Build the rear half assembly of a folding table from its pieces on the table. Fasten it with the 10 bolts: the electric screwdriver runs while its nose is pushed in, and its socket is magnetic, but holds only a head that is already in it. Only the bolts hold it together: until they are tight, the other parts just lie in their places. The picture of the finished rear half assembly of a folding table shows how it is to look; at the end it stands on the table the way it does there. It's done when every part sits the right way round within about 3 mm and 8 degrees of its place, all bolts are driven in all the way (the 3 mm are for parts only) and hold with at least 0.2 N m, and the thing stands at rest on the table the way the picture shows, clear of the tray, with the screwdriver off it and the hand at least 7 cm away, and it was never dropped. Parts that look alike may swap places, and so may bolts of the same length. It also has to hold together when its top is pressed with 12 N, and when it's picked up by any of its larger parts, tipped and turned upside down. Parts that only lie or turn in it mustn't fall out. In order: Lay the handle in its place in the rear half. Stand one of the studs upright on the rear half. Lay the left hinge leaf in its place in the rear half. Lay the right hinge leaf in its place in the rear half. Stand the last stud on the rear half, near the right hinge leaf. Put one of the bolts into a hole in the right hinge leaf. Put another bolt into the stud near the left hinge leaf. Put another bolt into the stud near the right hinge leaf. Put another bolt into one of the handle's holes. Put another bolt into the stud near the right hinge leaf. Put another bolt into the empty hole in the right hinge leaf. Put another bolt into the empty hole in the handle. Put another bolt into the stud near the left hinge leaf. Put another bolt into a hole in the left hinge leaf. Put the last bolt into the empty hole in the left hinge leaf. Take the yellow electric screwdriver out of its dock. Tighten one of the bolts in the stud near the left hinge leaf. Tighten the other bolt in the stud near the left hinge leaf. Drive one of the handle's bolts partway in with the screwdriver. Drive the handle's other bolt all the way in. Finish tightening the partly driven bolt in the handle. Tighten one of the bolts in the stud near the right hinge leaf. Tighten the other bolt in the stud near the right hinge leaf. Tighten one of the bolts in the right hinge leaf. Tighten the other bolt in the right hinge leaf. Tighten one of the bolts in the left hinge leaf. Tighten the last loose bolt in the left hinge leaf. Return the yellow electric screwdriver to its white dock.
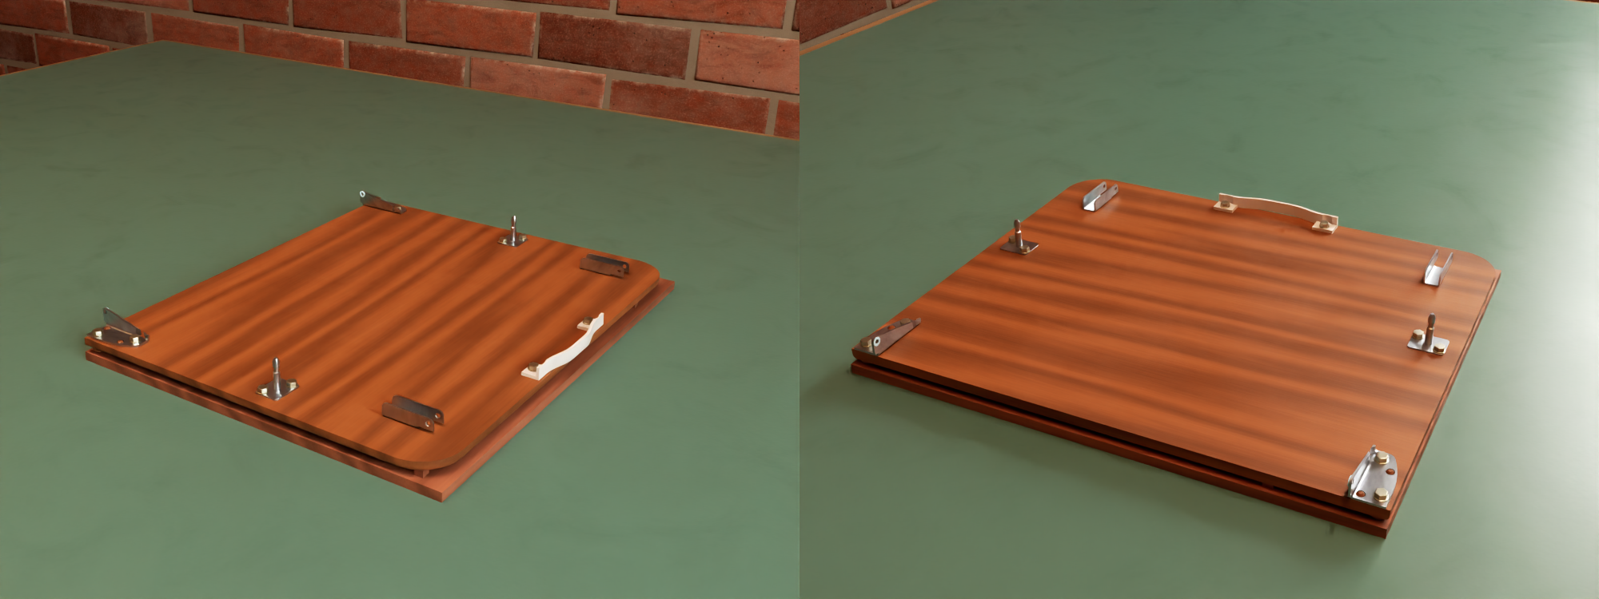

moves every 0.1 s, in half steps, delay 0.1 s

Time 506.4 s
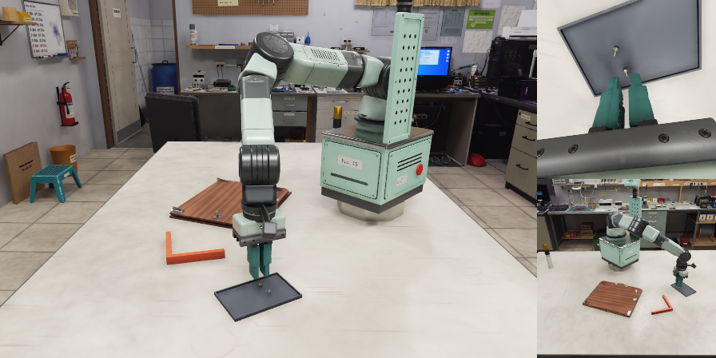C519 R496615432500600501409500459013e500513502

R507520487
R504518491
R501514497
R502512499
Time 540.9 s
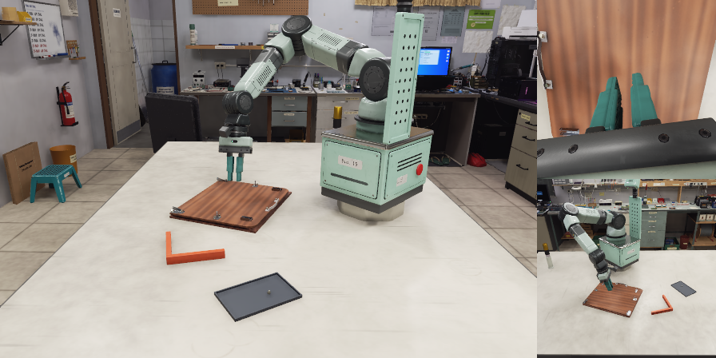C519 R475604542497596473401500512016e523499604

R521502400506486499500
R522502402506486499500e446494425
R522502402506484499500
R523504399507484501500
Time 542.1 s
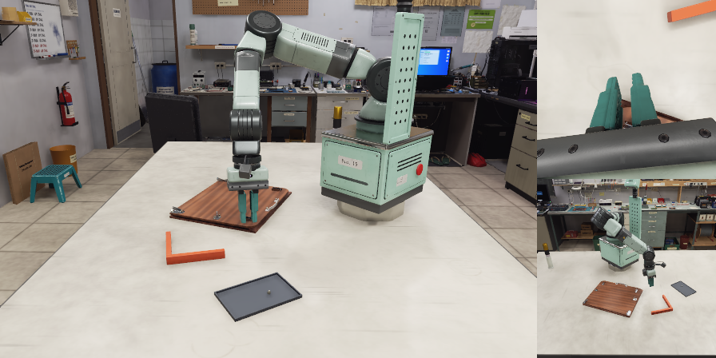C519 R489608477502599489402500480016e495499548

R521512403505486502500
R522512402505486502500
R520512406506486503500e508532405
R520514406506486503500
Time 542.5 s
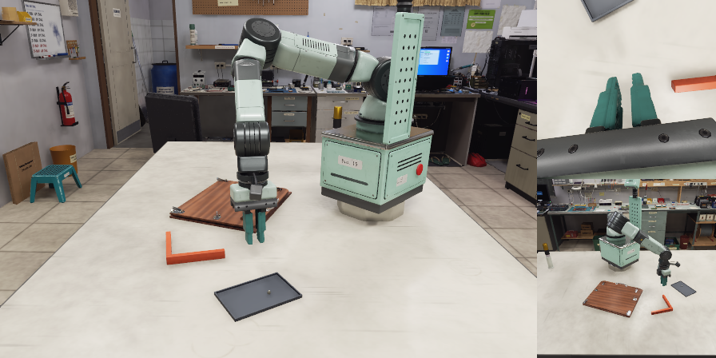C519 R494610455503600494405501470016e494505526

R518514411506486503500
R518514423504488503500
R513512436503492501500e517530443
R512508450501494502500
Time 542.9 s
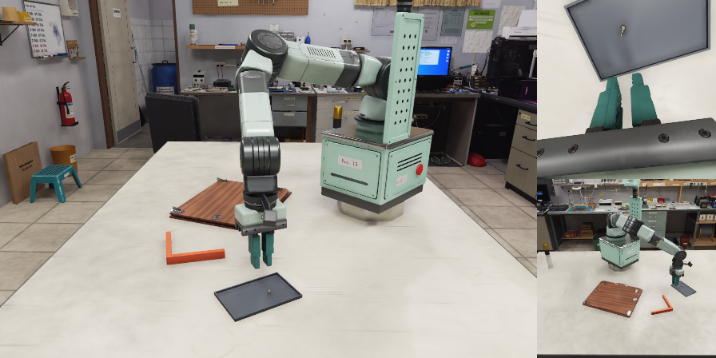C519 R497613438501600499408501461016e497512507

R509506466501494502500
R503504480501496502500
hold
hold
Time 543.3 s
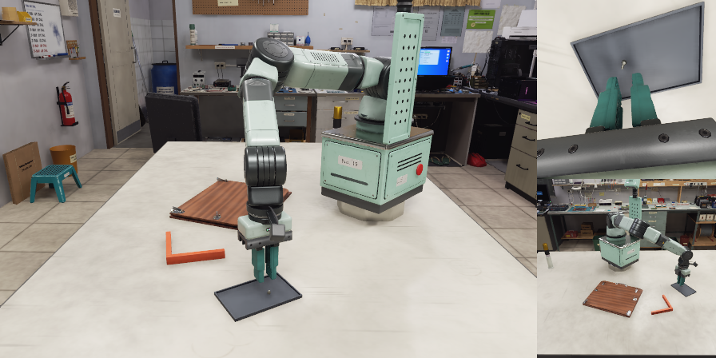C519 R499615428500600500410501457016e500516500

R500500500
hold
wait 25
R501504497
R505512488
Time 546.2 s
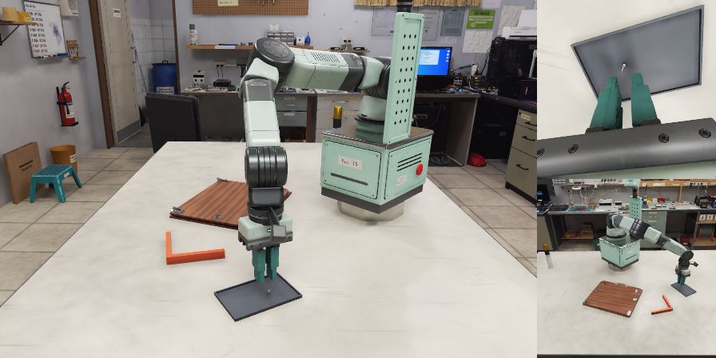C519 R499615428500600500410500456016e500516500

R508520485
R507520487
R503518494
R501518497
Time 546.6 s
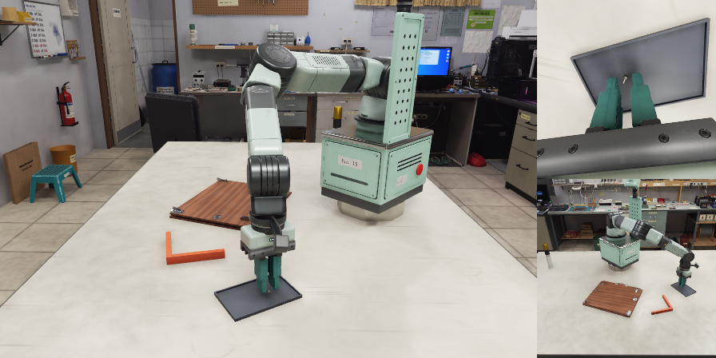C519 R501618425500600500410500456016e501519497

R500514500
hold
hold
hold
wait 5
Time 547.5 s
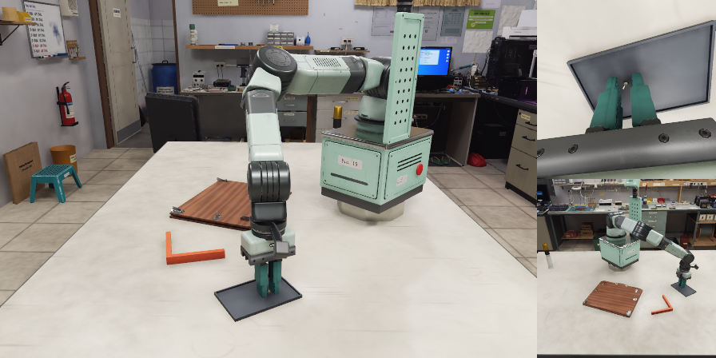C519 R501621425500600500410500456016e502521496

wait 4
R500500500500500500497
R500500500500500500509
hold
R500500500500500500497
hold
hold
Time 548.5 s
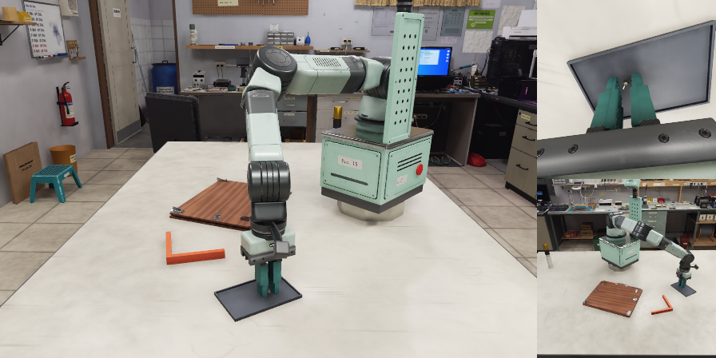C519 R501621425500600500410500456013e502521496

R500500500500500500497
hold
hold
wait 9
R500492500500498500500
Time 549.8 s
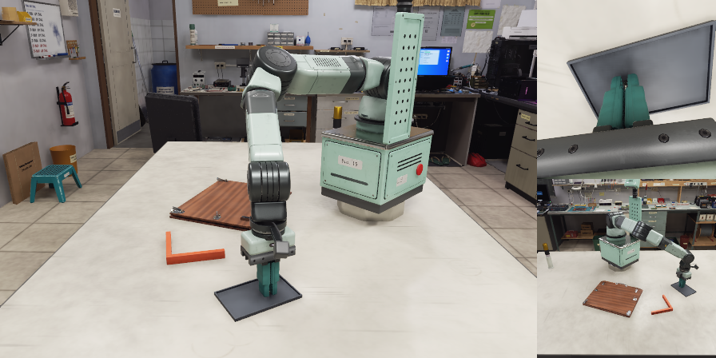C519 R501621425500600500410500456007e502521496

R500482500500494500500
R500484500500484500500e497496506
R502494499500474500500
R502500499500468500500
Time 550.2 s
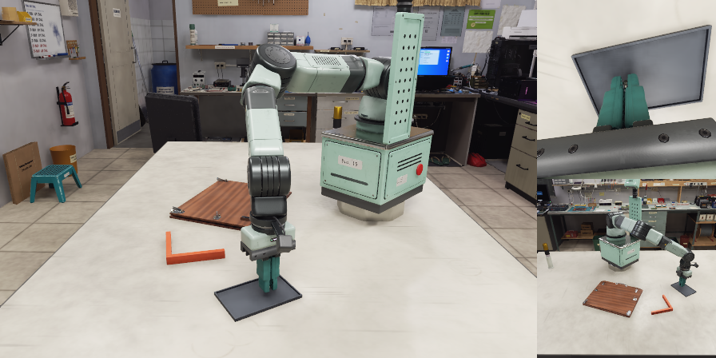C519 R501618425500600500414500449007e501519497

R500500500500466500500
R500500500500464500500
R500500500500464500500e497508504
R499500498500464500500
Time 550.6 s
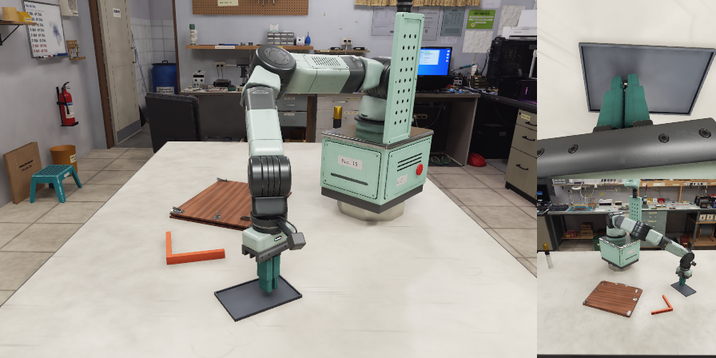C519 R501618425500600500430500428007e501520497

R499500498500466500500
R502500499500466500500
R502500499500466500500
R502500499500464500500
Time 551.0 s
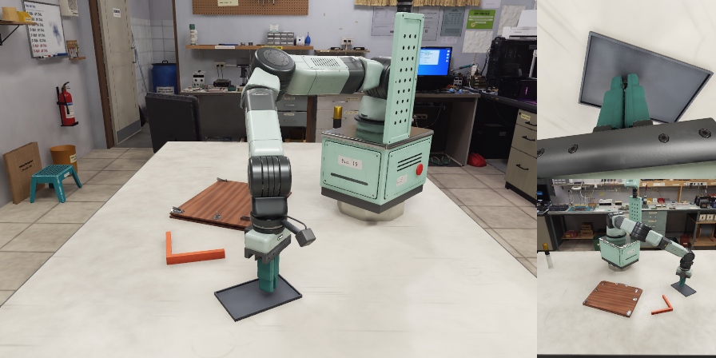C519 R501618425500600501452501413007e501521497

R502500499498464501500e497508506
R500500500498466501500
R500500500500470500500
R500498500500474500500
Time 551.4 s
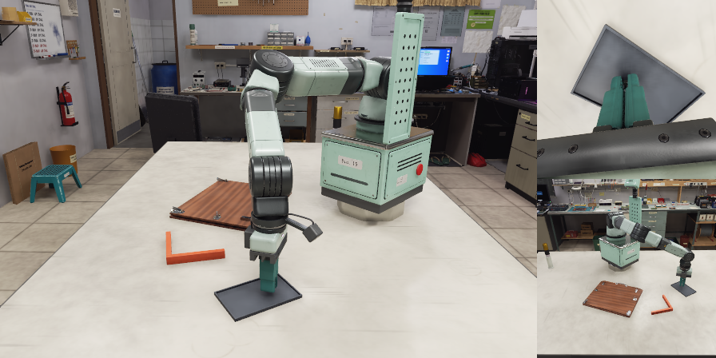C519 R501618425500600500475500403007e500522498

R500500500500478500500
R499502498500484500500
R500508500500490500500
R500512500500494500500
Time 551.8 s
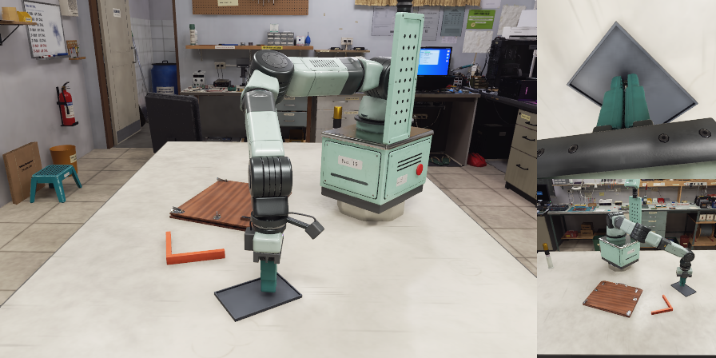C519 R501618425500600500490500400007e500523498

R500514500
R500510500
hold
hold
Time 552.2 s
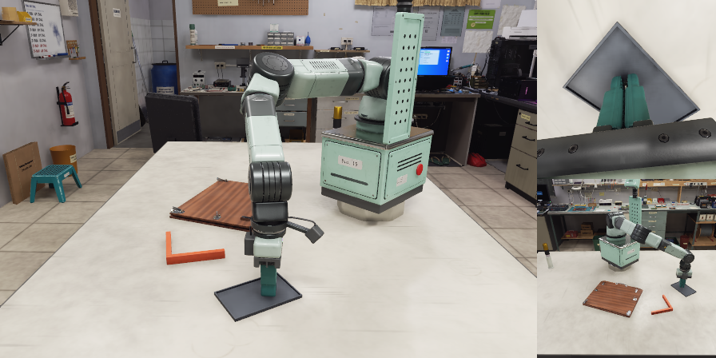C519 R501621425500600500492500400007e501524497

hold
R500500500500500500506
hold
hold
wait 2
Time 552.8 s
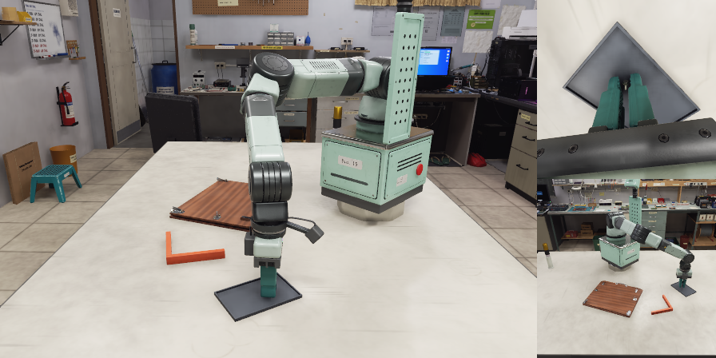C519 R501621425500600500492500400013e501524497

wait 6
R502494499501500502500
R502480499501500506500
R500470500500500513500e504470498
R498468501501500522500
R500472500503500528500
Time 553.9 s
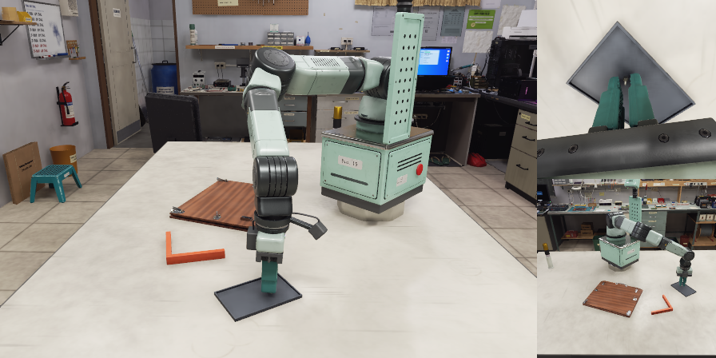C519 R501617425495600500492500400013e501520497

R499474498503500528500
R500478500502500526500
R500482500501500522500
R500486500500500518500
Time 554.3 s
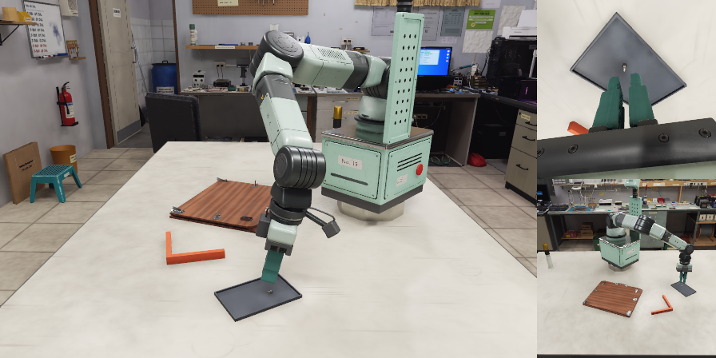C519 R501612425475597502492500400013e505512492

R498490501501500511500
R500494500501500506500
hold
hold
